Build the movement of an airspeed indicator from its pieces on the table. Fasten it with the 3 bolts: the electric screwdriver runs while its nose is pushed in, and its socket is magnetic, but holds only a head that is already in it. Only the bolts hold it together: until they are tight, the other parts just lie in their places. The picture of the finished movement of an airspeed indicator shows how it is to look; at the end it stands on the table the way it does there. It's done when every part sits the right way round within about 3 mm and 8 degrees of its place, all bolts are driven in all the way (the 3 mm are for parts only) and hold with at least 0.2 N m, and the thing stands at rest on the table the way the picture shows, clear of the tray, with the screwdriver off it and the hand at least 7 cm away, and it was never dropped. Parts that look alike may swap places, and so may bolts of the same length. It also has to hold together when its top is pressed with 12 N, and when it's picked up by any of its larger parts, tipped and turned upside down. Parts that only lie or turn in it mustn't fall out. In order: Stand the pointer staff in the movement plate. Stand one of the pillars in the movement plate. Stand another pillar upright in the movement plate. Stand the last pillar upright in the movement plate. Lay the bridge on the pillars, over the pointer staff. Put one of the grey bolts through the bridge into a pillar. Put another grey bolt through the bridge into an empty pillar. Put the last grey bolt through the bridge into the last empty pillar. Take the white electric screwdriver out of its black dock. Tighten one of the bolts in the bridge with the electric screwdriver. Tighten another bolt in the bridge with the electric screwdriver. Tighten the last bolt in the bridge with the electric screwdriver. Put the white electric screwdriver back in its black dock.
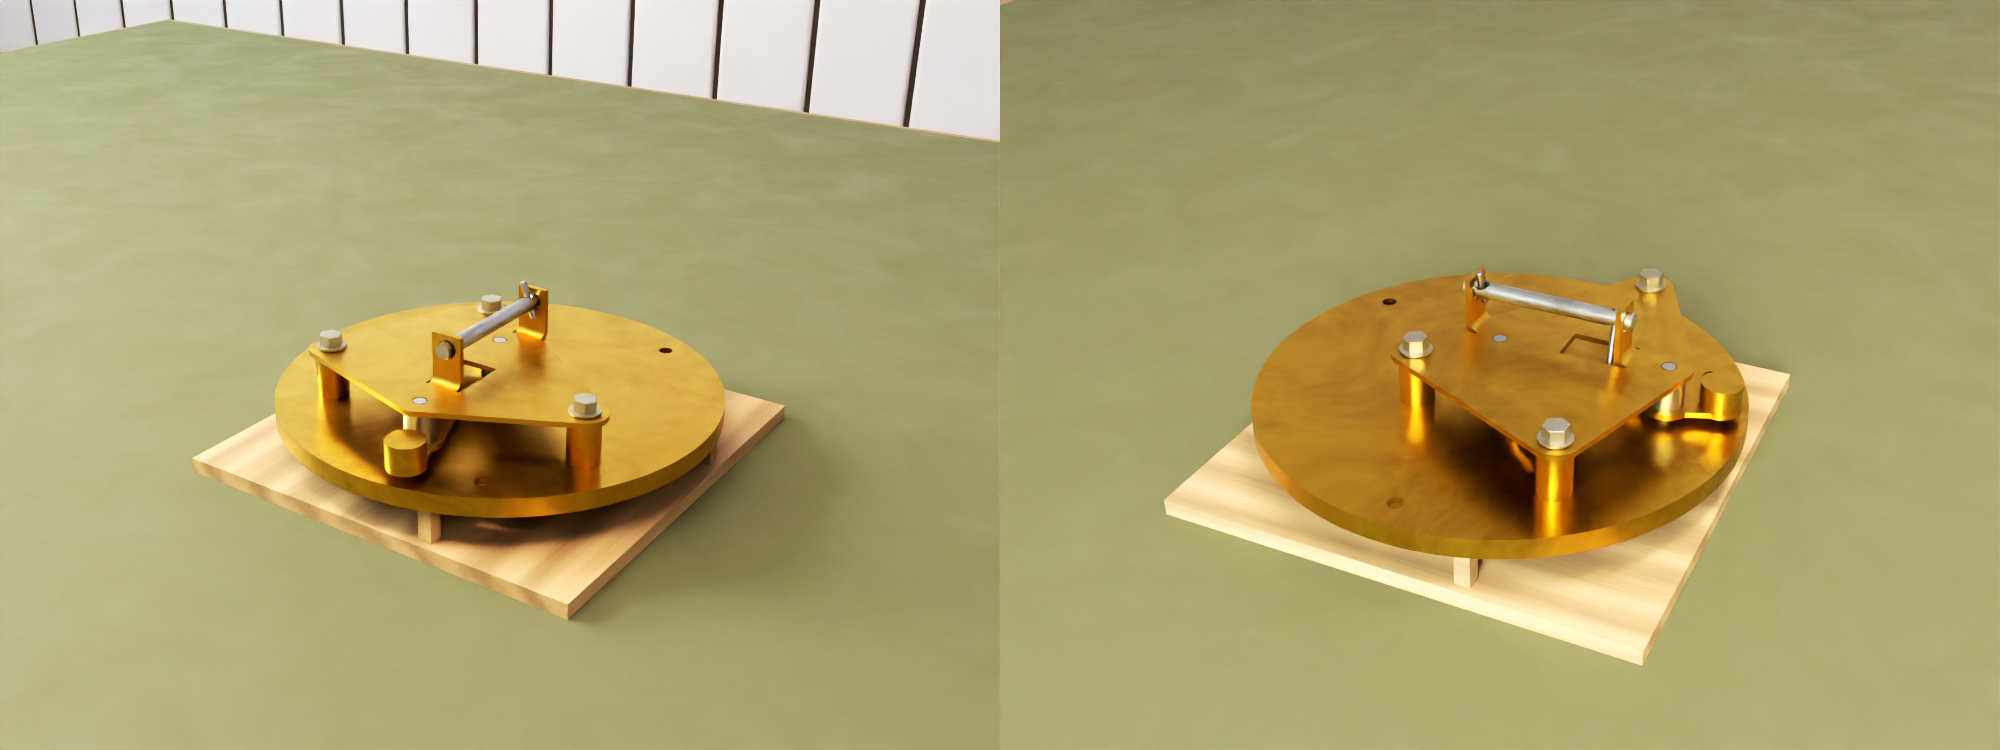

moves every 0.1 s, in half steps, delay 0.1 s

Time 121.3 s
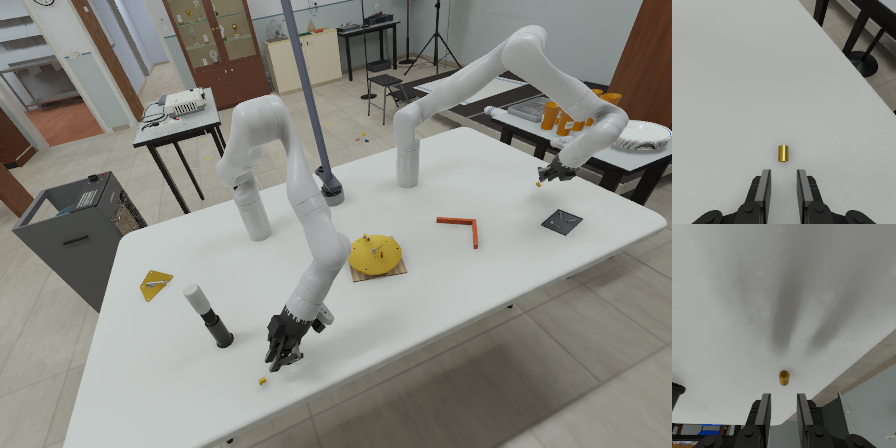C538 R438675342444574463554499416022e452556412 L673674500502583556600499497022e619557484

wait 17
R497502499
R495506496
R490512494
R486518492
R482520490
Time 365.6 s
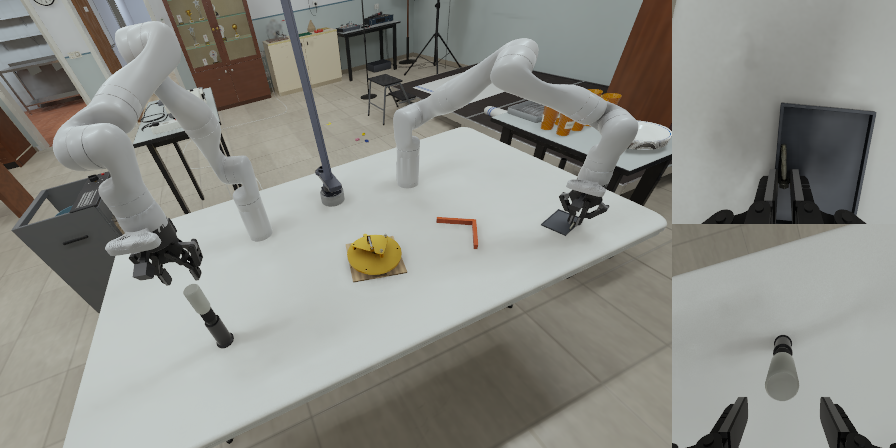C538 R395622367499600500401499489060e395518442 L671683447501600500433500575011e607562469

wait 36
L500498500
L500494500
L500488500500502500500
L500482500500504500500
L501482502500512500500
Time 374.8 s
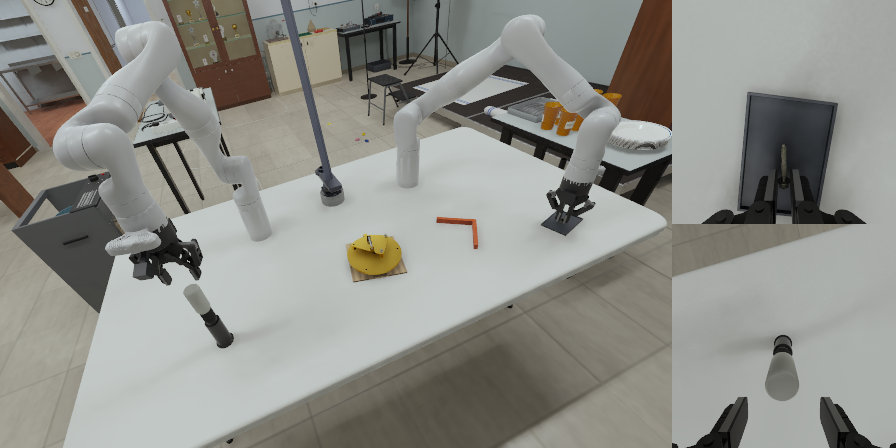C538 R395622367499600500401499489060e395518442 L662681450500600500569499428011e622551496

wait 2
L500502500
L500506500
L498508501
L498506501
L499504498
hold
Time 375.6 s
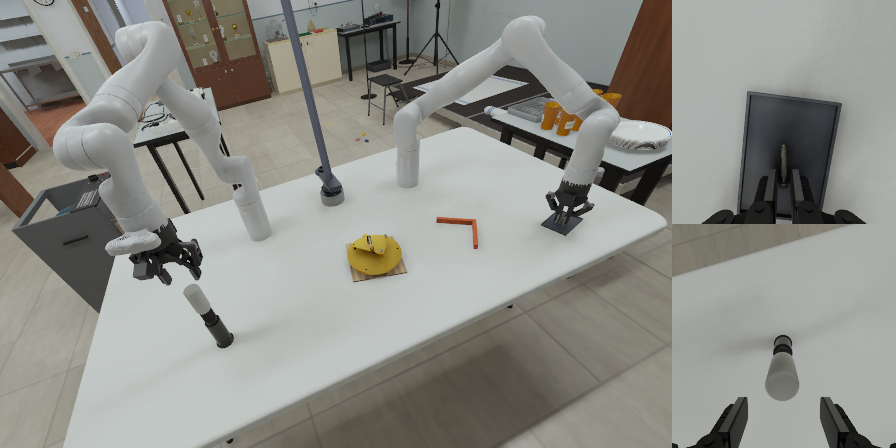C538 R395622367499600500401499489060e395518442 L662683450500600500569499428011e622551495

hold
hold
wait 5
Le506502506
L500500500500500500514
L501502502500500500504
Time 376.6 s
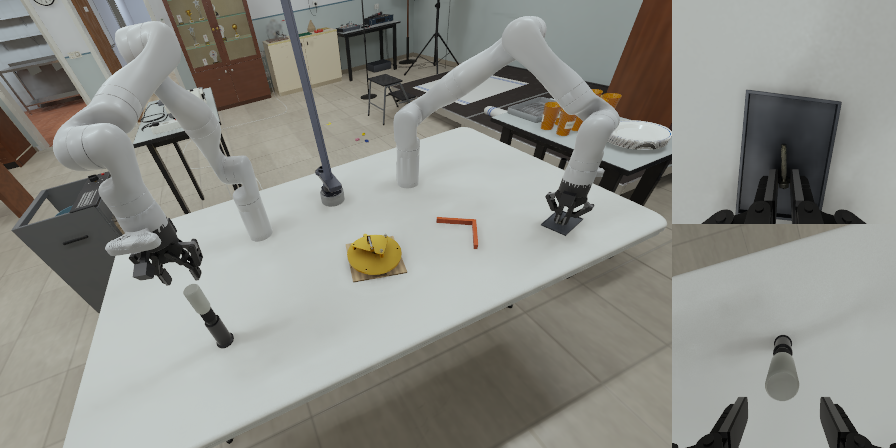C538 R395622367499600500401499489060e395518442 L662683450501600500569499428011e623552496

hold
L500500500
hold
hold
hold
hold
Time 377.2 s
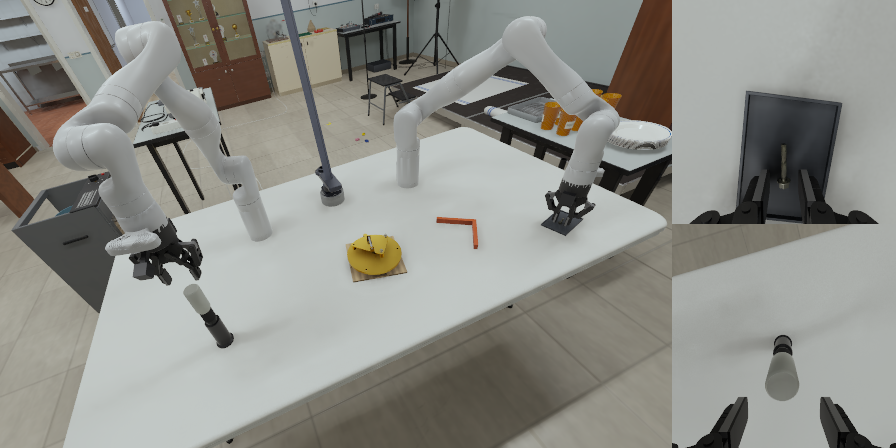C538 R395622367499600500401499489060e395518442 L662683450500600500569499428022e623552496

hold
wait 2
L502496499
L501492497
L501488497
L499486498502500496500
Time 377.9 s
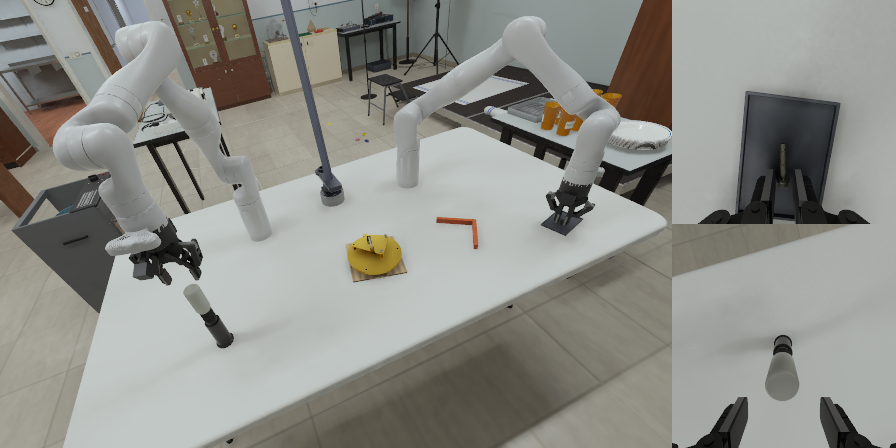C538 R395622367499600500401499489060e395518442 L662682450500600500569499428015e623552496

L497484499506500494500
L493480495510500489500
L494480497514500485500
L490478492518500480500
L491480493522500478500
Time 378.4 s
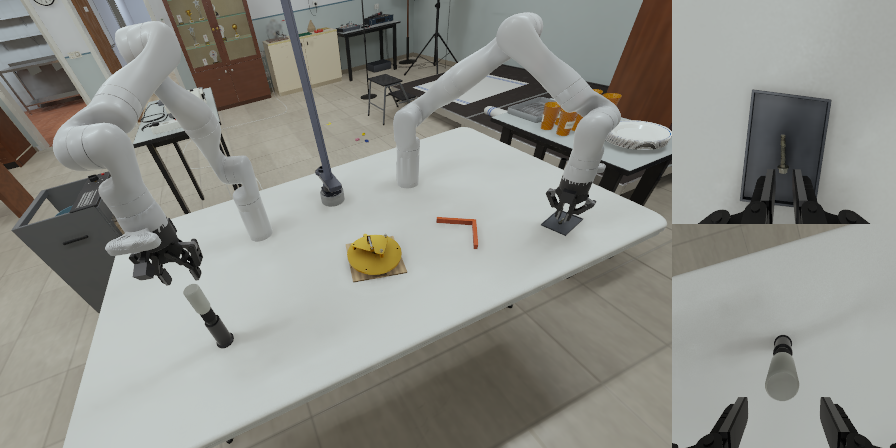C538 R395622367499600500401499489060e395518442 L661678449507600506569499428015e617548491

L490482492522500478500
L493482492520500479500
L494486494515500482500
L495492496512500488500
L498496501508500493500
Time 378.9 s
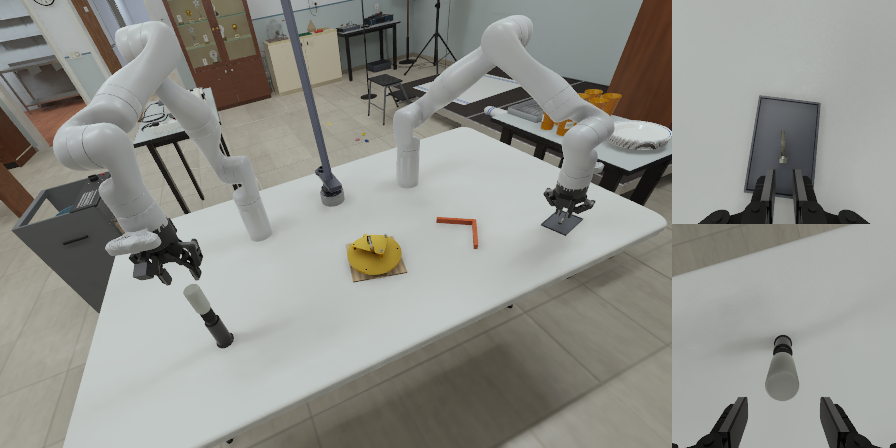C538 R395622367499600500401499489060e395518442 L659673447525594522569499428015e603548478

hold
L500500500
hold
hold
hold
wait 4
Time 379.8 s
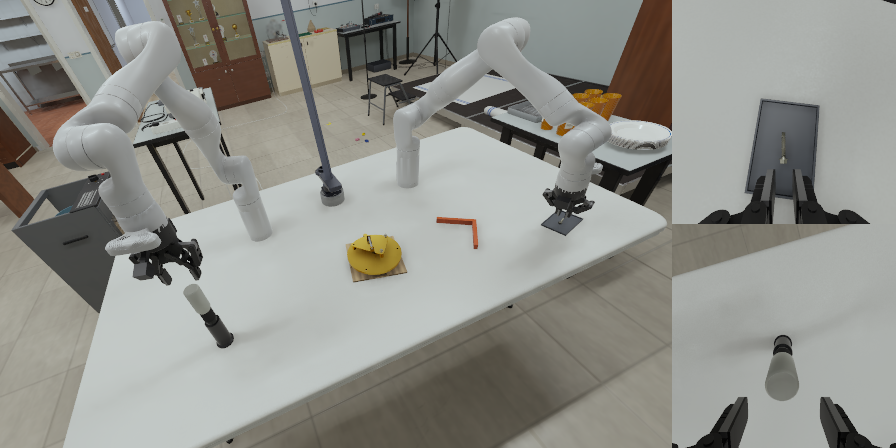C538 R395622367499600500401499489060e395518442 L659673447527593525569499428015e601549476

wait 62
L501504502502500499500
L501510502504500495500
L502518503507498491500
L502524503510498489500
L507528508512500488500
L507530508510500489500
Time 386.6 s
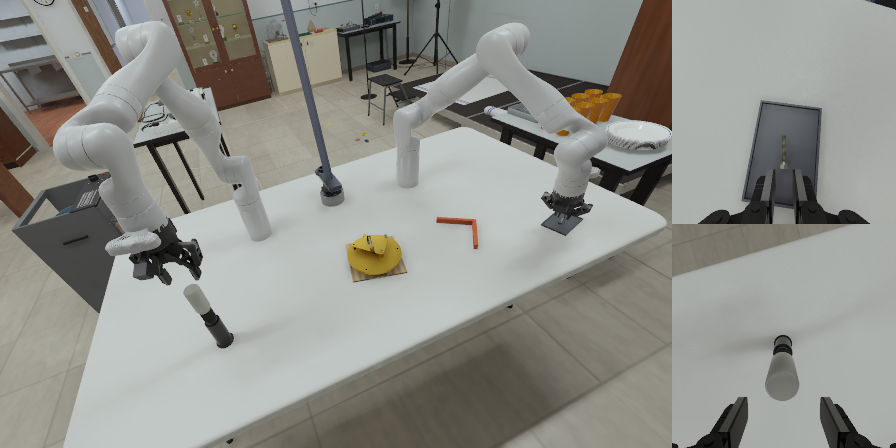C538 R395622367499600500401499489060e395518442 L660676448531590530570499428015e599552471

L510526508
L509522507502500496500
L507516508
L503514505
L505508504
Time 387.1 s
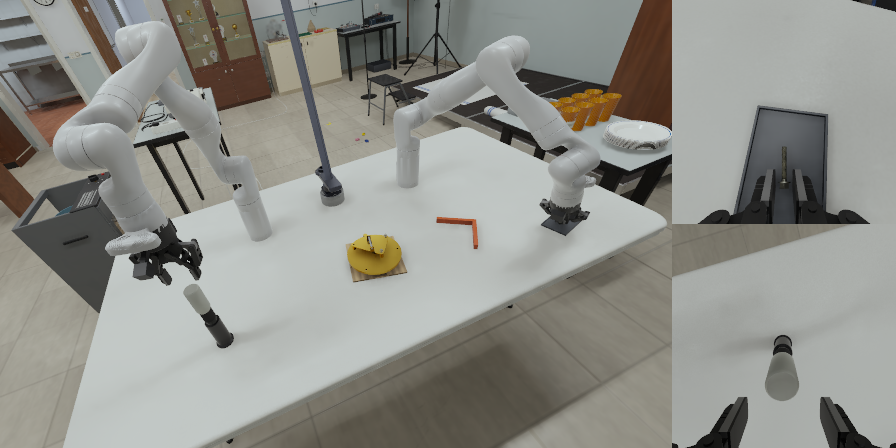C538 R395622367499600500401499489060e395518442 L661682450536587534570499428015e598557466

L504504502500500500485
hold
hold
hold
hold
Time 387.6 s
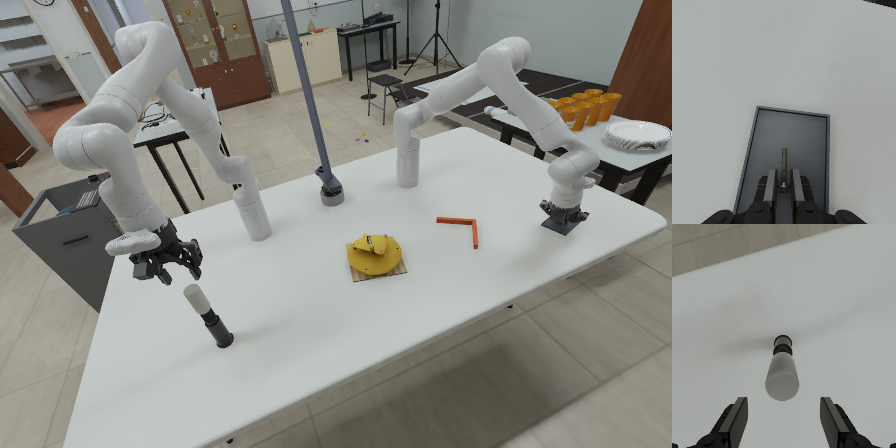C538 R395622367499600500401499489060e395518442 L662683450536587534570499428011e598558466

hold
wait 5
Le510502506
hold
hold
hold
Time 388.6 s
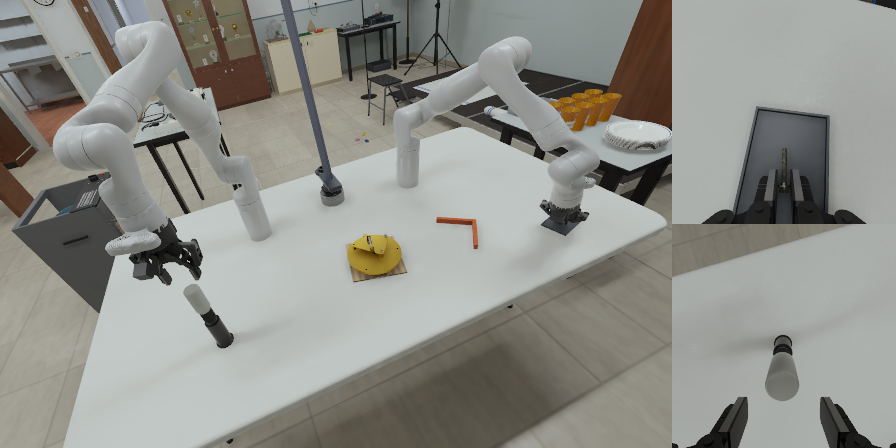C538 R395622367499600500401499489060e395518442 L662683450536587534570499428011e599558467

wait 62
L498496501
L498488501
L499474498
L495464499499502503500
L478456499496504505500
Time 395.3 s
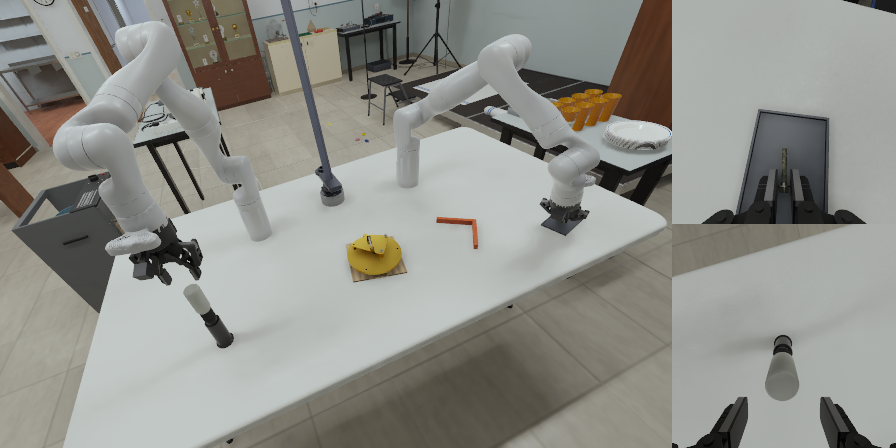C538 R395622367499600500401499489060e395518442 L662681450536587534570499428011e599556468

L459452501493508509500
L437452495491514512500
L422458497489518516500
L405460493486520520500
L397462491484522521500
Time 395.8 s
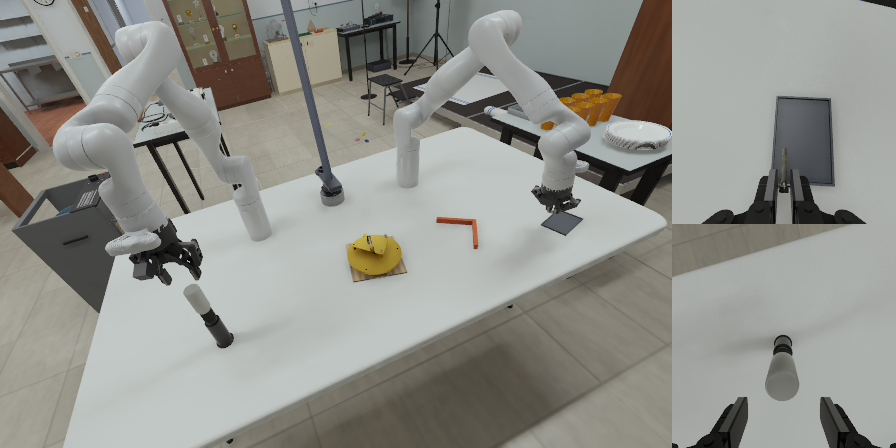C538 R395622367499600500401499489060e395518442 L650669450532592525562500422011e594542478

L393466488485522522500
L394472490486524524500
L393474488487524526500
L391478488488524528500
L388480491490522527500
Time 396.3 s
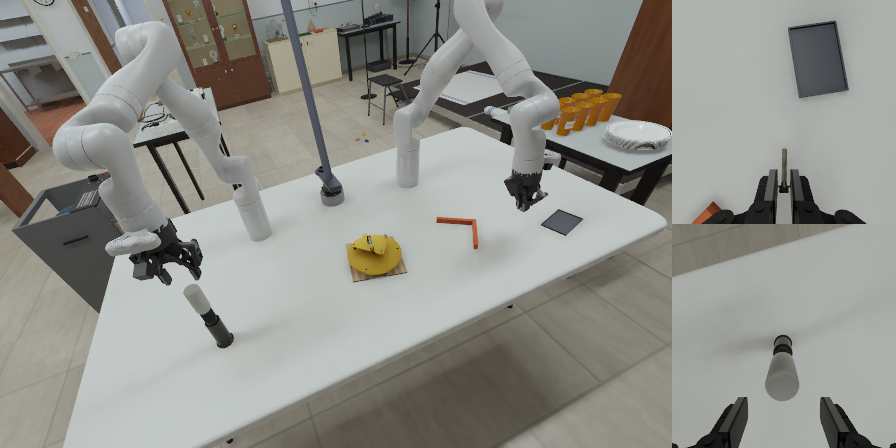C538 R395622367499600500401499489060e395518442 L623661447517598507544499410011e589529495

L388484494491522528500
L389486493493524527500
L394488493494524529500
L392488494494524529500
L390490495495524531500
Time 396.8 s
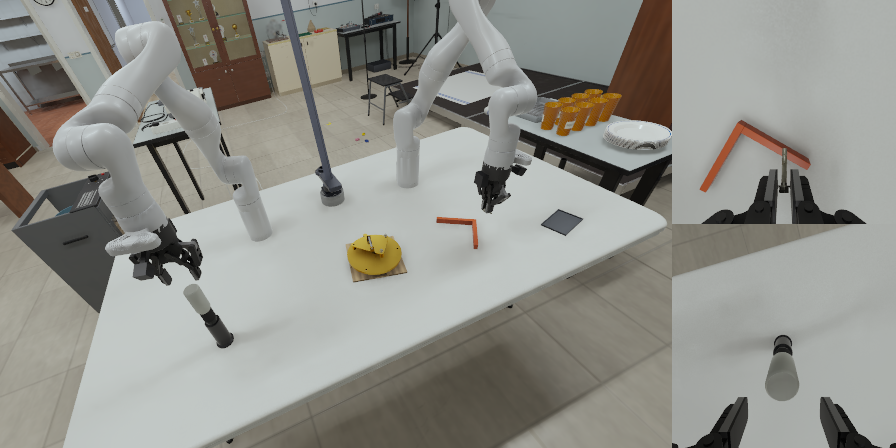C538 R395622367499600500401499489060e395518442 L594656444495600498525499403011e589524504

L389490493497524530500
L392492494498524529500
L391494492499524531500
L388496491499524531500
L390500490501524530500
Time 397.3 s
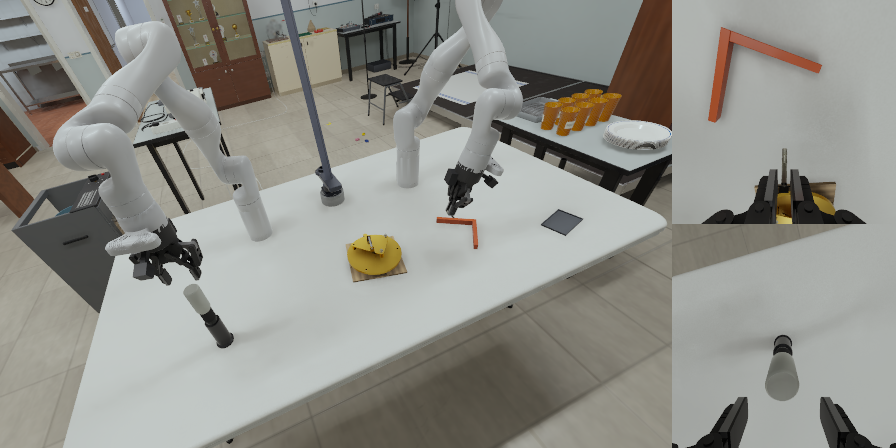C538 R395622367499600500401499489060e395518442 L566654442470595499503500400011e594527503

L389500493503524528500
L390500498506524529500
L389498500506524529500
L392502498506524529500e512554430
L391506497507524528500
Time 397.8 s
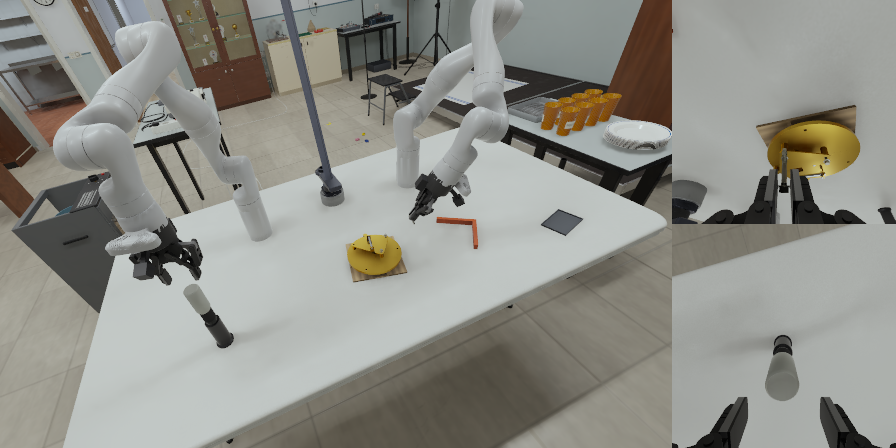C538 R395622367499600500401499489060e395518442 L537653441448585510481500402011e600537490

L392510494509524527500
L392514494508524525500
L396520493510524524500
L402524495510522524500
L415532494509518520500
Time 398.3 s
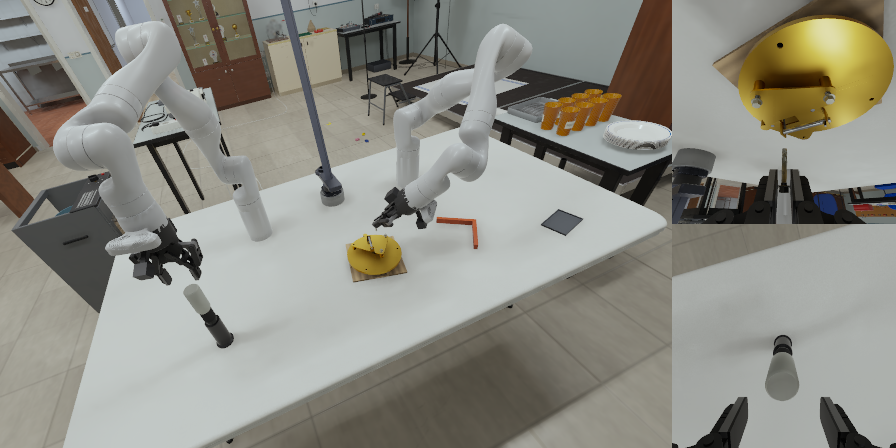C538 R395622367499600500401499489060e395518442 L509656439434569529460500408011e599556468

L431536494507514517500
L452532498506510510500
L475526501503504505500
L489518502
L497514499
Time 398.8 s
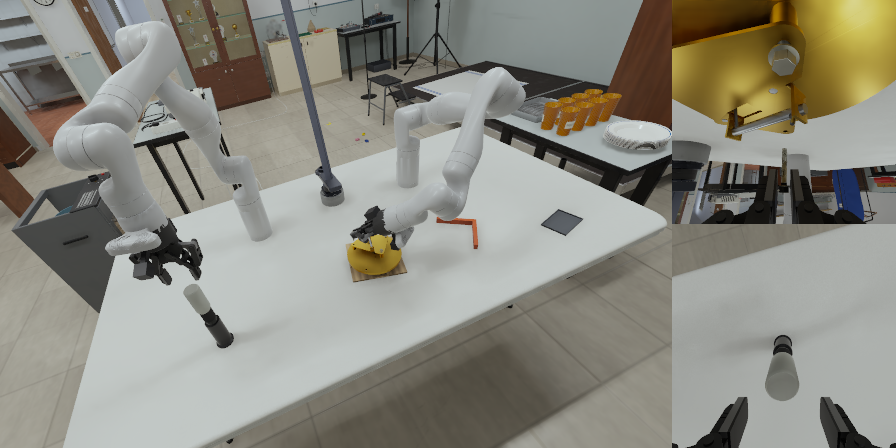C538 R395622367499600500401499489060e395518442 L493664438430559541449500414011e593574453

L500506500500500500500
hold
hold
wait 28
L502502499
L503506498
